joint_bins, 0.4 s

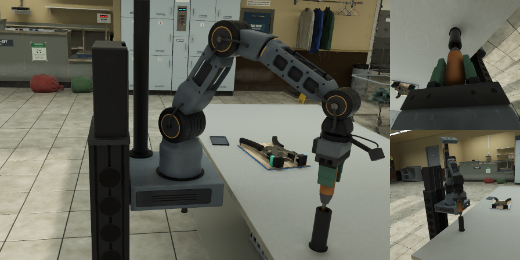R joints 50 24 93 1 63 -1, 364 -364 195, 0 0 -100, -76 -65 0, 34. Torso joints 430. Base. Camera -151 -1150 567, 20 93 -29, 98 -20 5

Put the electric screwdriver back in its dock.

127 133 135 127 116 130 65 128 128 128 128
